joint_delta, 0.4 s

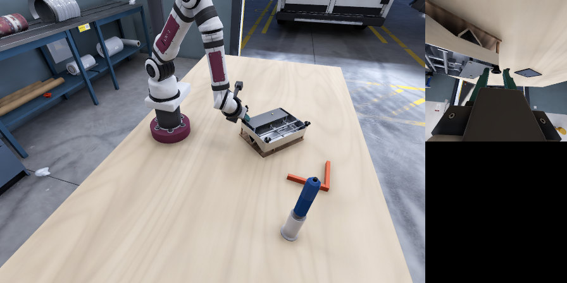R joints 22 33 134 55 59 3, 303 66 93, 17 70 -69, -97 24 1, 31. Camera 400 -648 591, -23 71 -66, 95 30 0

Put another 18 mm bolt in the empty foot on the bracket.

R498477504484507521500
